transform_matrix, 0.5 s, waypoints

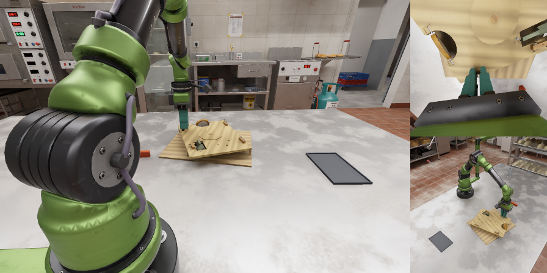R 475 -64 59, 0 0 -100, -100 2 0, 11. Camera -174 -122 314, 90 -2 -43, -3 -100 -1
matrix: -0.023 -1.000 0.002 0.475 -1.000 0.023 -0.001 -0.064 0.001 -0.002 -1.000 0.059; gripper: 0.011

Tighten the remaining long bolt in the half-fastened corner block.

matrix: 0.586 -0.810 0.002 0.478 -0.810 -0.586 0.000 -0.063 0.001 -0.002 -1.000 0.059
